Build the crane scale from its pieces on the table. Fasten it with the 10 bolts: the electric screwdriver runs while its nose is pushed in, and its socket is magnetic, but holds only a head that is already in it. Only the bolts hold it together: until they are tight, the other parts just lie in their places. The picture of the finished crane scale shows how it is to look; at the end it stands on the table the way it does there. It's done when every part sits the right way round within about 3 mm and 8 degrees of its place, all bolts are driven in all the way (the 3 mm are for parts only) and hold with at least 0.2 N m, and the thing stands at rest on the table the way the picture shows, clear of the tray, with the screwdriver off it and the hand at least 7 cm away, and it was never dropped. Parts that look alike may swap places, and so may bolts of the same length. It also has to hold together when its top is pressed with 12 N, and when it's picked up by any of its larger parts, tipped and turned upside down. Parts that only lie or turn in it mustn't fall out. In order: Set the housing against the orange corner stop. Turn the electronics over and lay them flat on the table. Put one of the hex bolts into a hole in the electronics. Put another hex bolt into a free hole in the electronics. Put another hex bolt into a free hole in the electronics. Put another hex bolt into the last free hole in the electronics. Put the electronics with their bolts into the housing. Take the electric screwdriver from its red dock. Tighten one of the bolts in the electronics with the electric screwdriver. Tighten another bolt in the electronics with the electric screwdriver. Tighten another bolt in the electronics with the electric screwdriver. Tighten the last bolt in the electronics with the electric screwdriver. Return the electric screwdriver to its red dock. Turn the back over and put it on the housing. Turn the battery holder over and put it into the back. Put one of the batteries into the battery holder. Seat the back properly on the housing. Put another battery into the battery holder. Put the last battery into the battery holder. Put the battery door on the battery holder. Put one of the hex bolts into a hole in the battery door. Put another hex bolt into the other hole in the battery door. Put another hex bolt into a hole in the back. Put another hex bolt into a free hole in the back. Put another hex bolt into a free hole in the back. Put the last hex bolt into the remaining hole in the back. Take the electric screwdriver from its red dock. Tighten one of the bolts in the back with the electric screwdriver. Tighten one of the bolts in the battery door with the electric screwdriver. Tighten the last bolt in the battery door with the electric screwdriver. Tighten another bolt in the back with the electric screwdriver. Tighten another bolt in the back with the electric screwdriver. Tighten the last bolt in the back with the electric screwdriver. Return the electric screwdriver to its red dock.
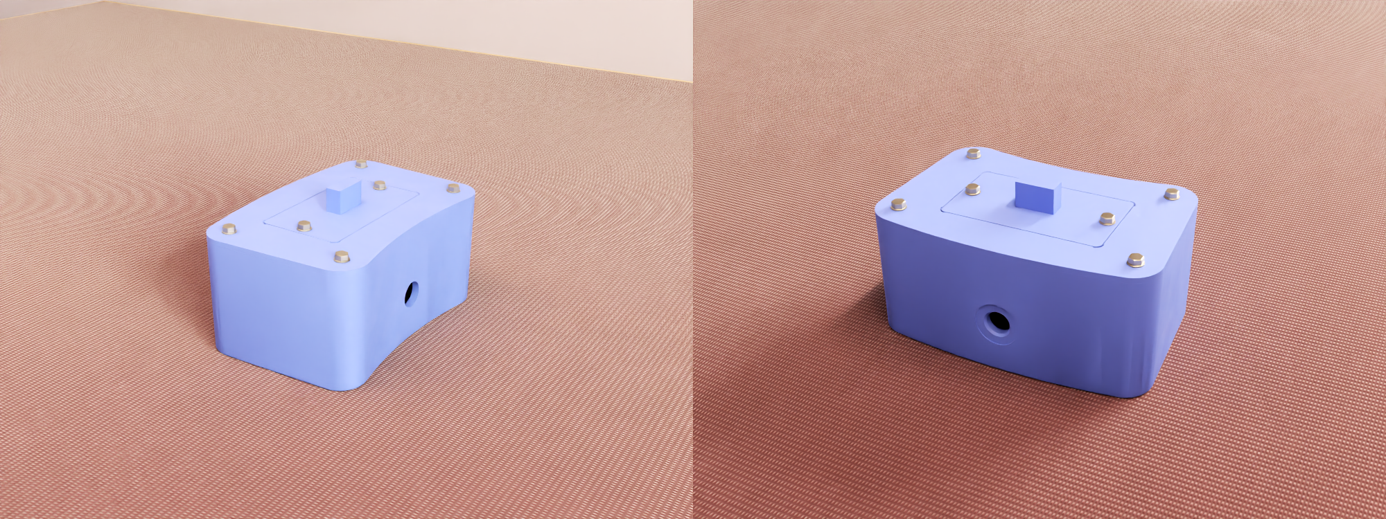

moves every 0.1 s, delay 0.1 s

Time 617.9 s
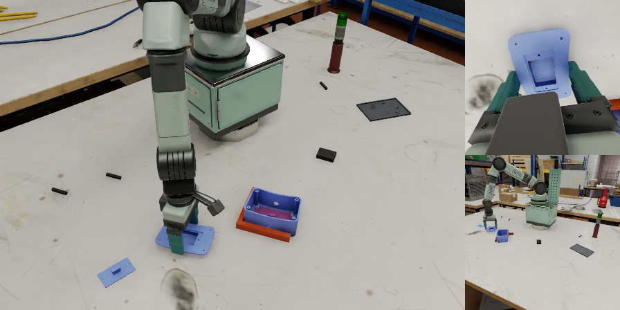C540 R468697413500600500529500596081e467564445

R502477499
R506466500
R517462500
R530465499500500500500
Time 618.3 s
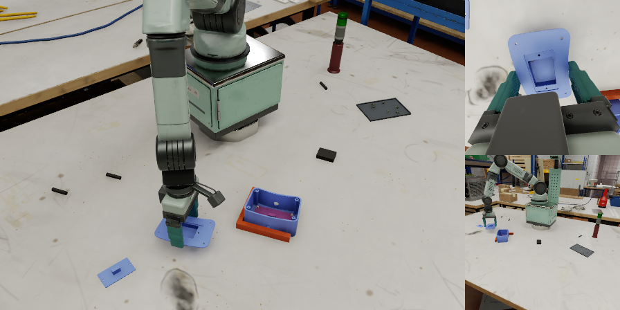C540 R469689412500600500529500596081e468557449

R540474498500501500500
R545482498
R550490499500501500500
R552496500500501500500
